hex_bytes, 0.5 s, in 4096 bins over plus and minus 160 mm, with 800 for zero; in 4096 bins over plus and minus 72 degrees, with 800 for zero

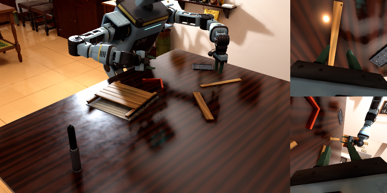R 46 703 1612, 73 38 57, 8 -87 48, 48. L 479 827 1776, -1 100 1, -25 -1 97, 51. Base. Camera 920, 0 50 87, 100 0 0

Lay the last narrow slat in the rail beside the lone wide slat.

77F8709377057C288390078F76A8488068007A889F800800800
